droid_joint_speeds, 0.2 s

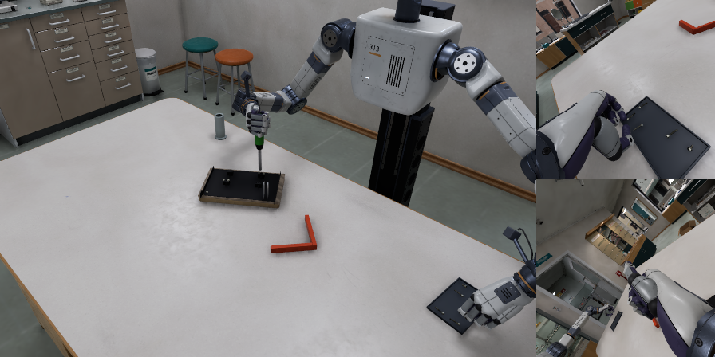R joints 1 31 5 112 113 -56 24, 463 -163 265, -17 98 5, 98 17 4, 0, tips 54 100 78, 23 34 61, 5 30 65, -11 33 71, -28 42 75. L joints 29 59 -23 57 99 -66 -48, 541 523 39, -10 -22 -97, -91 42 0, 1, tips 17 -35 106, 19 -59 108, 7 -43 74, -10 -40 66, -21 -39 60. Torso joints 681. Base. Camera 1298 573 856, -59 -55 -59, -68 74 0

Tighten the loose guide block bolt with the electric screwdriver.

[0.00, 0.00, 0.02, -0.03, 0.03, -0.03, -0.03, 1.00, 0.000, 0.000, 0.000, 0.000, 0.000, 0.000, 0.000, 0.000, 0.000, 0.000, 0.000, 0.000, 0.000, 0.000, 0.000, -0.01, 0.00, 0.00, 0.01, 0.00, 0.00, 0.00, 0.99, 0.000, 0.000, 0.000, 0.000, 0.000, 0.000, 0.000, 0.000, 0.000, 0.000, 0.000, 0.000, 0.000, 0.000, 0.000, 0.000, 0.000, 0.000, 0.00]
